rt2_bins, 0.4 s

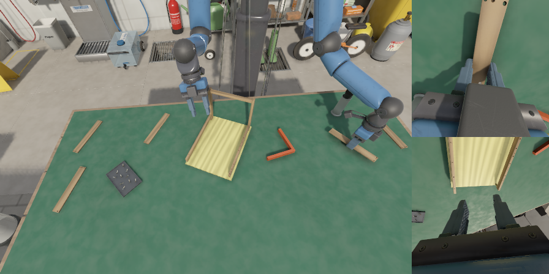R 522 -116 231, 34 27 -90, -18 96 22, 46. L 406 525 34, -1 0 -100, 79 -62 0, 29. Base. Camera 1017 67 802, -55 -19 -81, -24 97 -6

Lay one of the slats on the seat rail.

0 122 153 130 197 171 79 130 135 85 150 99 121 84 255 128 128 128
